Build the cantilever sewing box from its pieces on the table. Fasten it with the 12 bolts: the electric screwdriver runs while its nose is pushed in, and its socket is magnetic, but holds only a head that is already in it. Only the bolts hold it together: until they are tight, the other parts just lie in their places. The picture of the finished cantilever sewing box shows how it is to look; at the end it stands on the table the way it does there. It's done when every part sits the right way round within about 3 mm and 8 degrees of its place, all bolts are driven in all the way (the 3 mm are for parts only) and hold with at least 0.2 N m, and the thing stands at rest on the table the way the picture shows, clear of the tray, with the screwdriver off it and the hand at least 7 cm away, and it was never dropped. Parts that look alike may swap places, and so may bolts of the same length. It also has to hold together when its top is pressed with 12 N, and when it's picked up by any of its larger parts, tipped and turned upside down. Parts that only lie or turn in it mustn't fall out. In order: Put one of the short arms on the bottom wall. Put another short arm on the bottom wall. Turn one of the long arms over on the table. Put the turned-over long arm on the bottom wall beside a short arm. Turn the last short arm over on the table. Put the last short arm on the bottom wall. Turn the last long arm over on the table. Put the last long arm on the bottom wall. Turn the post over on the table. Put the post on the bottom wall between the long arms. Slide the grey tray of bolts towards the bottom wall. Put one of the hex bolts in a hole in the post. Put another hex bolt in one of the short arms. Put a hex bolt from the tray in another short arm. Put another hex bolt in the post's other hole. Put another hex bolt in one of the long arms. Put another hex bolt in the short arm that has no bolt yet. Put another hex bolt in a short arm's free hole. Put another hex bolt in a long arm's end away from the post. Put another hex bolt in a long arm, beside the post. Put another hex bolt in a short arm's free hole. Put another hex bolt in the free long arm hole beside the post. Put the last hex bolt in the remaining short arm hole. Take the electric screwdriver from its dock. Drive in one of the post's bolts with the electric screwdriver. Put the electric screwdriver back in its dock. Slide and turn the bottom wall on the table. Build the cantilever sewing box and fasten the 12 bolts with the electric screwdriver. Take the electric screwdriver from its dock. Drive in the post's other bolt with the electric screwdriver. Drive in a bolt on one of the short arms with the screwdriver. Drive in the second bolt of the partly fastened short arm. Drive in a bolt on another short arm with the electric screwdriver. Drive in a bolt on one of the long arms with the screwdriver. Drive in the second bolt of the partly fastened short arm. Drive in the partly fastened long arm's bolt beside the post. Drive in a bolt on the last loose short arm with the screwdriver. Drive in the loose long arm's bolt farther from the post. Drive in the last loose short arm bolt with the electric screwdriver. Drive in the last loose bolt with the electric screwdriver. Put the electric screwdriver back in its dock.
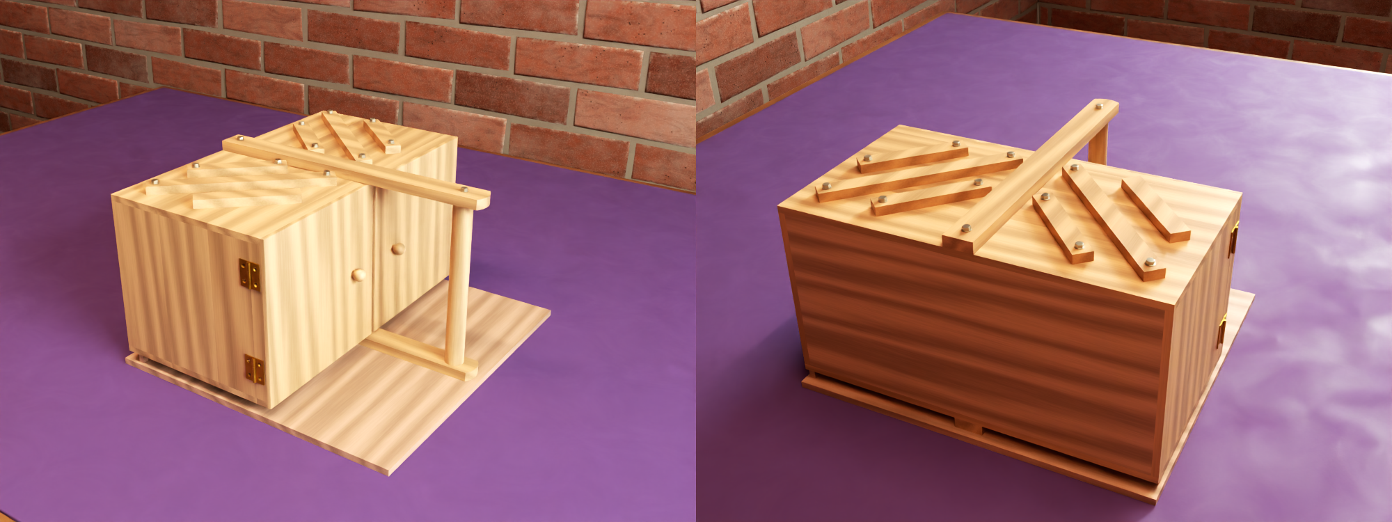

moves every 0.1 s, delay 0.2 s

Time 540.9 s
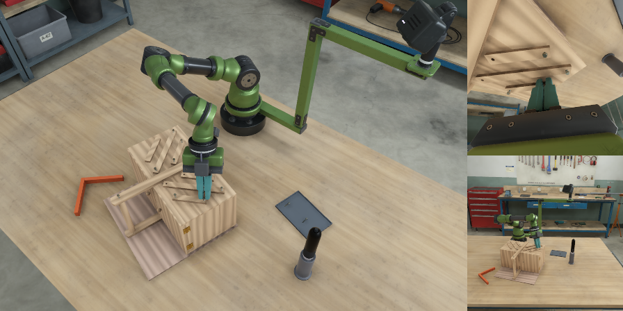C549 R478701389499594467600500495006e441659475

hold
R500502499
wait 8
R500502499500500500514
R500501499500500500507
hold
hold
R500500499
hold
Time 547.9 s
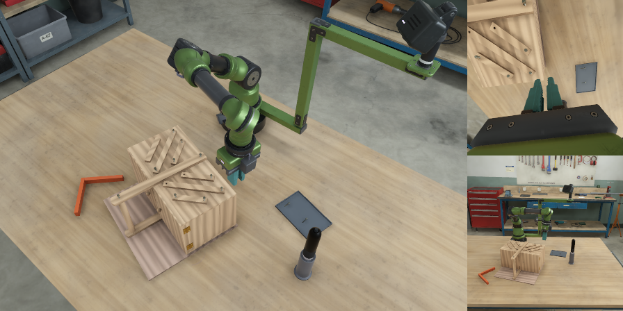C549 R500692397492599509576500565013e467644459

R533520508508477512500
R534522508507477513500
R534522507505477513500e535506483
R534522505504477513500
R533524504503476514500
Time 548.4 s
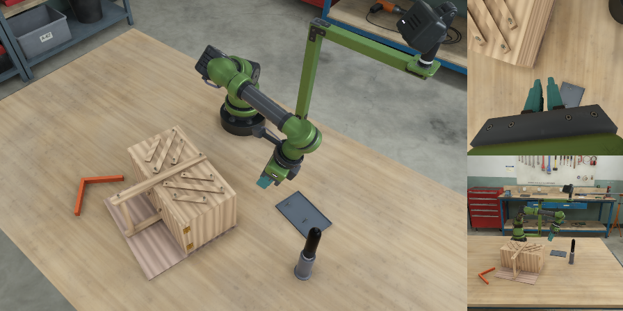C549 R520703402461591515536500593027e490644447

R532524503502476514500
R532523502501477514500
R531523501499477514500
R529523500497476514500e536514495
R526522499497476514500
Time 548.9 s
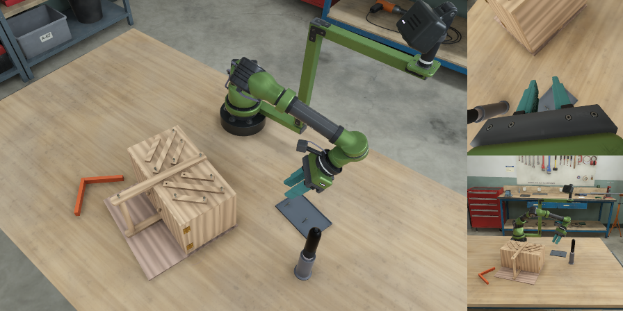C549 R535714403437578499497499600030e508648443

R523520499496477513500
R519520499494477512500
R516521498493478511500
R514521498494481510500
R511519498495486507500e514514498
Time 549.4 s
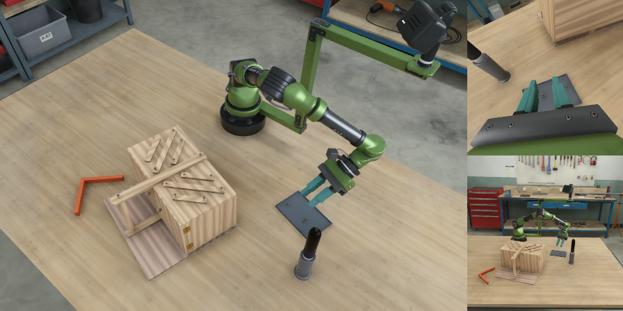C549 R550727403428556459451500587030e528655442

R506517499497491504500
R503513501498495502500
R501508501
hold
hold
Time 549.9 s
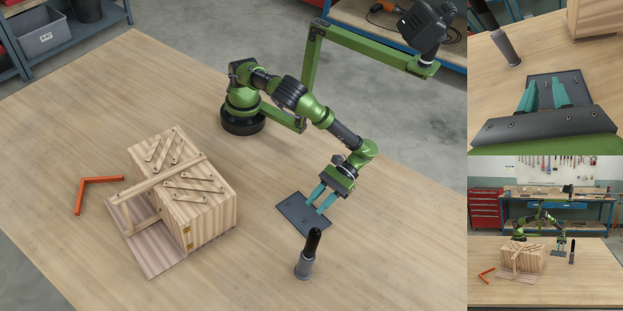C549 R554736403433545442434500576030e533660442

hold
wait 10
R500501499500499500481
R498502498
R495504497
R494506495
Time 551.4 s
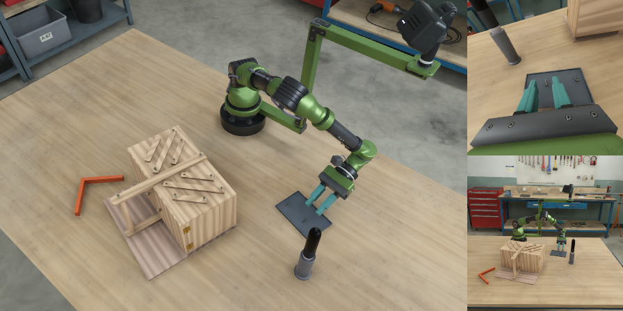C549 R554737402433546441434500575030e533660441

R493507494
R494506494
R496506496
R497505497
R497505498
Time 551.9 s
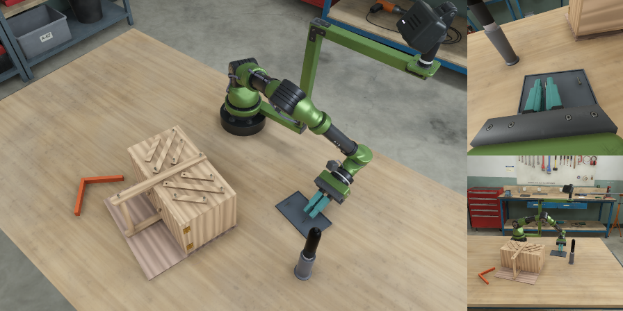C549 R551740400433546441434500575011e531662440

R498504498
R498502498
R499501499
hold
R500500500500499500489
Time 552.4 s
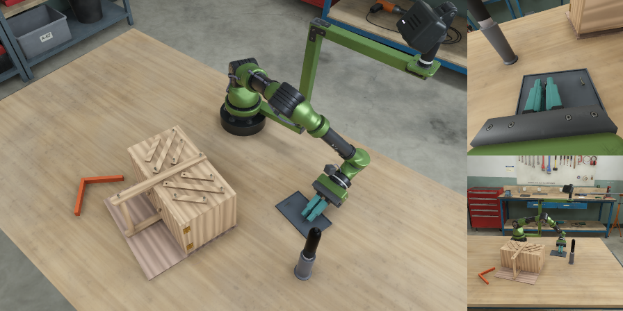C549 R549742399433546441434500575011e531663439

hold
R500500500500500500500
hold
hold
hold
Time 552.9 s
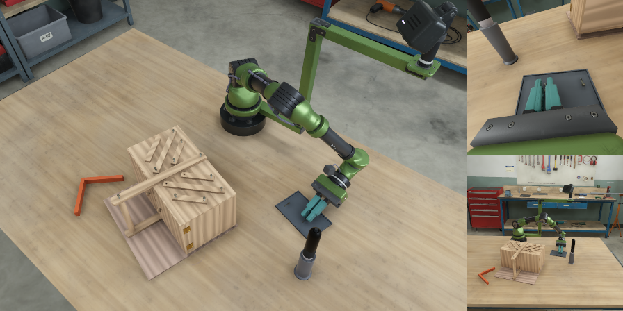C549 R549742399434545441434500575006e531663439

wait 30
R500499500
R500497500
R499493500500501500500
R498489501501504499500
R497485502501509498500e495493501
R494481503502514497500
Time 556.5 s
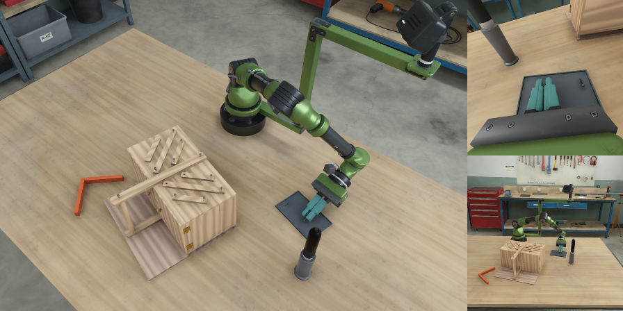C549 R549741399433546441434500575006e530662440

R492481504503519496500
R491483505503523495500
R490484505502526494500
R489484505502527494500e495499499
R489484505502527494500
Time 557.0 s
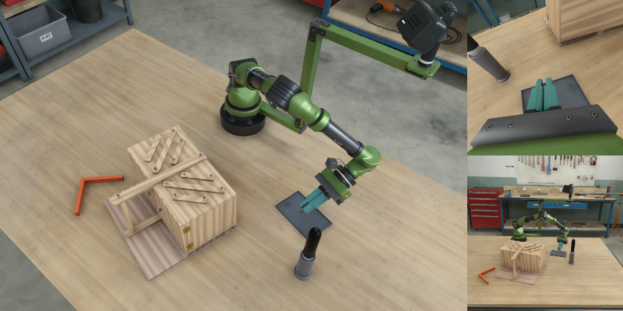C549 R545731401422554468463500593006e528658441

R489485505501527493500
R488485505500526493500
R487485505499526493500
R486484505498527493500
R486484504498527494500e488491502
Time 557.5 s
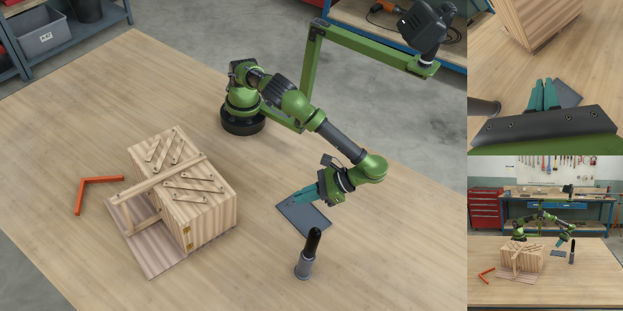C549 R539722404424564510513500599006e523656440

R485484502498527494500
R484484501497527494500
R483485502496527494500e479490503
R484485502495527495500
R483485501495526495500
